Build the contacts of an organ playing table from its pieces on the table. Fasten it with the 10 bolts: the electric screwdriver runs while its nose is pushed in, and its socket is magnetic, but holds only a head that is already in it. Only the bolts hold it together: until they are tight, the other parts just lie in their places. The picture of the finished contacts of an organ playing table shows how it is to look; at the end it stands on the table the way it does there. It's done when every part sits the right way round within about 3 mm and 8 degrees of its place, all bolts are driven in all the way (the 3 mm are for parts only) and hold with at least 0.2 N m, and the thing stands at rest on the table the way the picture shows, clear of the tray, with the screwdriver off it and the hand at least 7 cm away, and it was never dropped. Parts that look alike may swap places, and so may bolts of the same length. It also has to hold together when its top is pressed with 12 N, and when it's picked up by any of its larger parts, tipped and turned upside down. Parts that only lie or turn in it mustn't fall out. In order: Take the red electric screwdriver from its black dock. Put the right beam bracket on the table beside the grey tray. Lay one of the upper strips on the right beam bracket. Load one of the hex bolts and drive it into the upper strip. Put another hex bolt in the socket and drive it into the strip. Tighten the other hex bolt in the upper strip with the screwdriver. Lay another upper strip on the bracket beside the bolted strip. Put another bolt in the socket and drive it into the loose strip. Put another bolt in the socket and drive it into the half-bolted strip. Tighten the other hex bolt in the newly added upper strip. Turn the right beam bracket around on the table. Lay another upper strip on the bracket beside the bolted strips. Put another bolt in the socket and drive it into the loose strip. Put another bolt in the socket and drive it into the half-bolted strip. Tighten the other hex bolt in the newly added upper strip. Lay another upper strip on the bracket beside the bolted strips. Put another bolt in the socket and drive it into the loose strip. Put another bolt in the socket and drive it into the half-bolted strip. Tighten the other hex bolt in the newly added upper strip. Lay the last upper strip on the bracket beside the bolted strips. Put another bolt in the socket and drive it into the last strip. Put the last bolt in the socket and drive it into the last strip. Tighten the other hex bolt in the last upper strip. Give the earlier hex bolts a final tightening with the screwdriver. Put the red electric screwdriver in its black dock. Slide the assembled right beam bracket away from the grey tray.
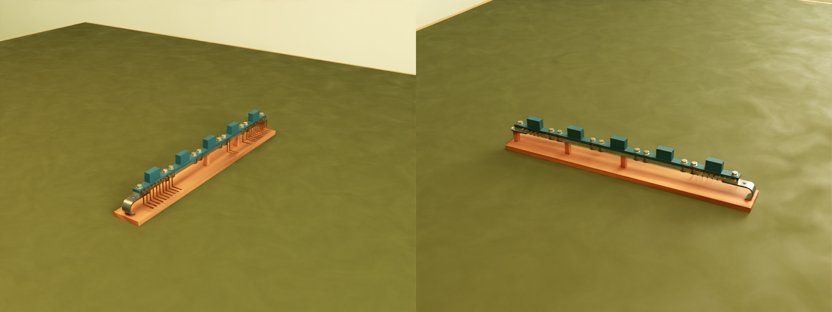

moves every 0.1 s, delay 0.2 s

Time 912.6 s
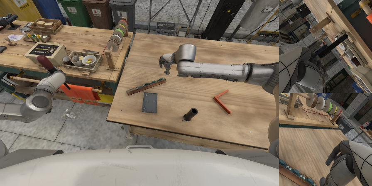C558 R539636380501600501457499590021t515525622i517577623m507547580r489543571e624572309 L387609350430507571428489431000t524431612i523455568m506456569r489459564e350537270 E500558

Li499500499m499493496r500498496
hold
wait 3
B500499500
B499496500
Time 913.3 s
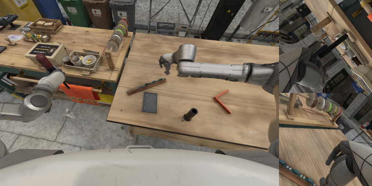C559 R541637377501600501458499591021t515525622i517577623m507547580r489543571e625573305 L389608348431507572428489432000t524431612i522455568m505457569r489459563e351537267 E500558

B498490500
Lm500492497 B496485500
B495479500
Li500500498 B494474500
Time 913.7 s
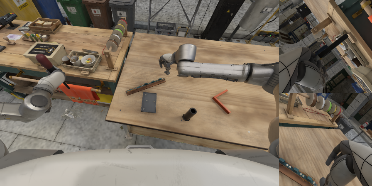C559 R542637377501600501458499591021t515525622i517577623m507547580r489543571e626573304 L390609348431508572428489432000t524431612i522455568m505457569r489459563e352537267 E500558

B493469500
B492464500
B491459500
B490455501
